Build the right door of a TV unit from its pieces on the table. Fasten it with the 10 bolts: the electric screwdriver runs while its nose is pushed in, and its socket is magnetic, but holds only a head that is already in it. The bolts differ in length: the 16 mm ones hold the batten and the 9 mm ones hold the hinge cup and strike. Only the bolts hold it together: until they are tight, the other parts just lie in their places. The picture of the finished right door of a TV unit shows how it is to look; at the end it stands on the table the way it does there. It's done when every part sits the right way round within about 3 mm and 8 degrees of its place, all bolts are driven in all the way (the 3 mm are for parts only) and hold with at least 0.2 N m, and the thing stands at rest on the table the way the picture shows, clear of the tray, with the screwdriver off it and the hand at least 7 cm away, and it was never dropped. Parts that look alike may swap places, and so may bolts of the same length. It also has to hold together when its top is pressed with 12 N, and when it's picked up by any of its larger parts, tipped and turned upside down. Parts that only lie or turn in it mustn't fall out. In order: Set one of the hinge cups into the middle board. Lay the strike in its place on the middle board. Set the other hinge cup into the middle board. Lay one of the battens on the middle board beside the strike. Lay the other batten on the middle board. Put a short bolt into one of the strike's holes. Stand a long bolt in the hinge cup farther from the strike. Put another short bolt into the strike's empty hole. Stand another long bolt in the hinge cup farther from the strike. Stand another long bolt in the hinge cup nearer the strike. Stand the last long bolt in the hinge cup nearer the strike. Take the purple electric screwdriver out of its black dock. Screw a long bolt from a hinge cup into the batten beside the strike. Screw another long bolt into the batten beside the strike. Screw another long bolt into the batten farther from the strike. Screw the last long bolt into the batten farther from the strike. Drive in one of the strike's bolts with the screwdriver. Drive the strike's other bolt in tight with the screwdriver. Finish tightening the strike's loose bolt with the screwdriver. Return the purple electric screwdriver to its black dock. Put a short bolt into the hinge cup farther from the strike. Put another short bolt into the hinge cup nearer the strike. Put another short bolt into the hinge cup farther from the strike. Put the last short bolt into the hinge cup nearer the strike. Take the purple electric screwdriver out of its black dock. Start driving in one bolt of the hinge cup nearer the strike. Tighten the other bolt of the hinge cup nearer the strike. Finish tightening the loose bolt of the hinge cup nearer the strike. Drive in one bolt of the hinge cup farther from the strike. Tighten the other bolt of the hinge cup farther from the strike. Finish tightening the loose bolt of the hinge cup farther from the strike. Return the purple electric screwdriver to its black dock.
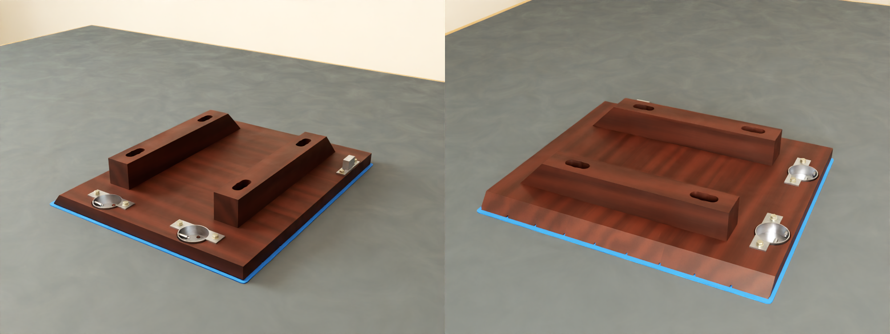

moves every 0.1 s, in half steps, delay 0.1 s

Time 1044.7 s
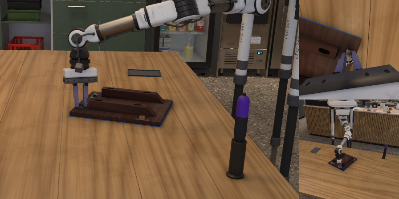C519 R447647654505599486405500467018e530561667

hold
hold
hold
hold
hold
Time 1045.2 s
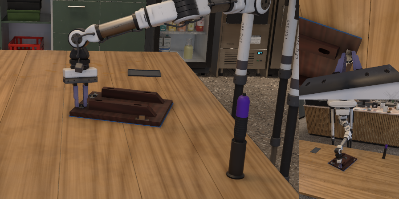C519 R447647654505599486405500467018e530561667

hold
hold
hold
hold
hold
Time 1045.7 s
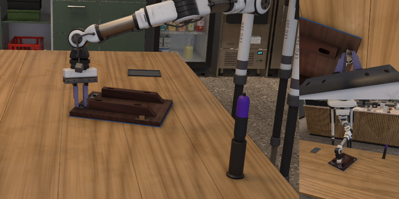C519 R447647654505599486405500467018e530561667

hold
hold
hold
hold
hold
hold
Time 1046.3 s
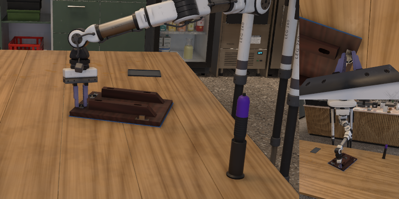C519 R447647654505599486405500467018e530561667

hold
hold
hold
hold
hold
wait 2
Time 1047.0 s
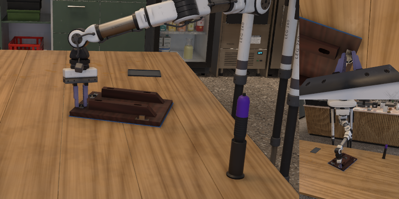C519 R447647654505599486405500467018e530561667

hold
hold
hold
hold
hold
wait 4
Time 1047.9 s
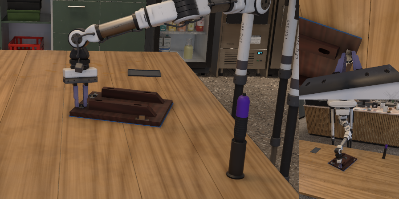C519 R447647654505599486405500467018e530561667

R500494500
R500478500
R500456498
R500438498
R500440500
